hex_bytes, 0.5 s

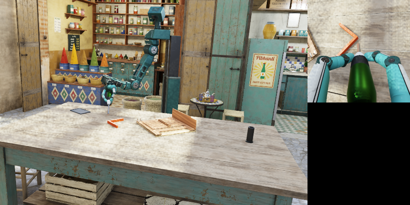R -315 469 1951, 4 72 -69, -73 49 47, 25, tips 0 -19 151, 19 11 151, -18 11 151. Base. Camera 605, 1 23 97, 100 -5 0

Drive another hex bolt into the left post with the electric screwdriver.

76729AA3074255C638EEC80080080080080080080080080C800800800
